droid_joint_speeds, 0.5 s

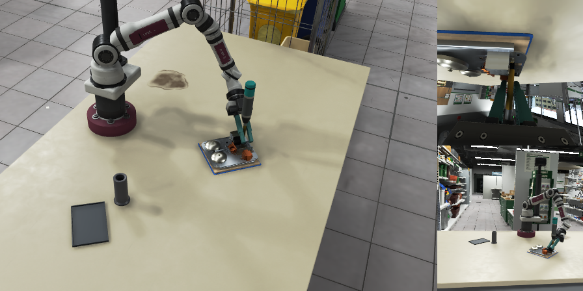R joints -32 58 96 -99 70 131, 485 56 815, 52 -67 -53, 79 61 0, 16. Camera 786 -1160 1820, -24 73 -64, 93 36 7

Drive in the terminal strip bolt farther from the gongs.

[-0.06, 0.05, -0.14, 0.14, 0.20, -0.13, 0.81]
